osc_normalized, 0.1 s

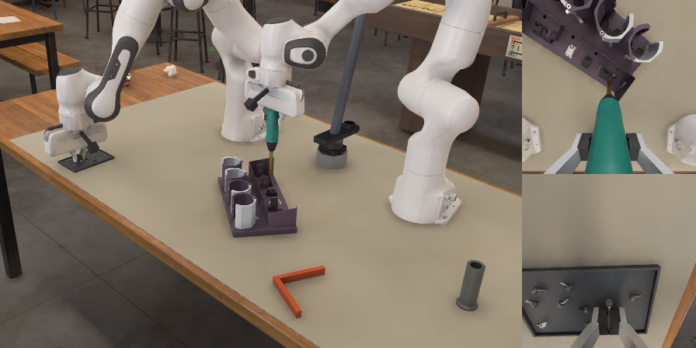R 607 -533 21, 1 0 -100, 100 0 1, 2. L 265 -25 218, 0 0 -100, 0 -100 0, 36. Camera 1479 1068 888, -65 -61 -46, -70 72 4

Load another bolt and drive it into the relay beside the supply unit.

[0.001, 0.001, 0.018, 0.000, 0.000, 0.000, 0.99, 0.000, 0.000, 0.000, 0.000, 0.000, 0.000, 0.34]
